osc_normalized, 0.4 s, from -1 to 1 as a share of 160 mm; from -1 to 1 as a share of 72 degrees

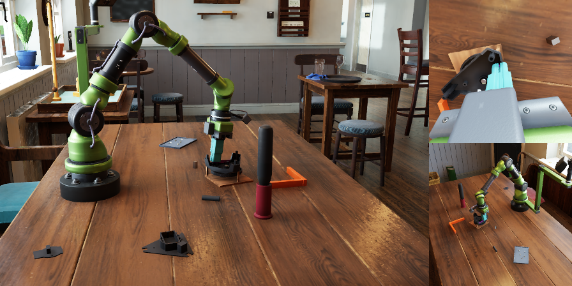R 379 98 60, -12 -4 -99, -33 94 0, 1. Camera 201 -1313 489, 12 96 -26, 99 -12 0

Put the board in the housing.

[0.012, 0.000, 0.003, 0.007, -0.033, -0.005, 1.00]
